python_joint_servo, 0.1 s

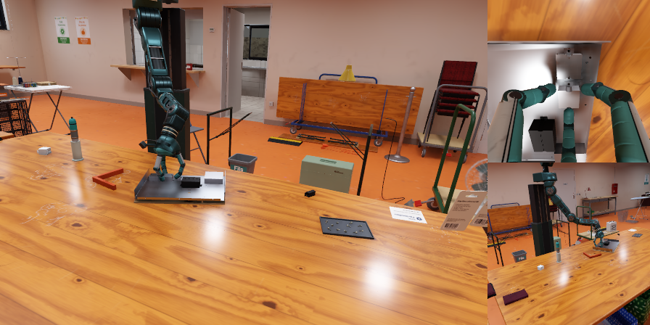R joints -36 28 53 -37 -62 -112, 507 239 35, 0 -1 -100, -94 33 0, 47, tips 0 -32 152, 28 16 153, -28 16 153. Torso joints 749. Base. Camera 1564 665 494, -93 -11 -34, -14 99 5
arm.servo_j([-0.632, 0.497, 0.918, -0.653, -1.076, -1.956])
arm.gripper.move(0.047)
arm.move_thumb(0.000, -0.032, 0.152)
arm.move_index(0.028, 0.016, 0.153)
arm.move_middle(-0.028, 0.016, 0.153)
torso.move(0.749)
base.move(0.000, 0.000, 0.000)

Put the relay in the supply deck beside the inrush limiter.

arm.servo_j([-0.632, 0.486, 0.973, -0.640, -1.110, -1.985])
arm.gripper.move(0.048)
arm.move_thumb(0.000, -0.032, 0.153)
arm.move_middle(-0.029, 0.016, 0.153)
base.move(0.000, 0.000, 0.001)
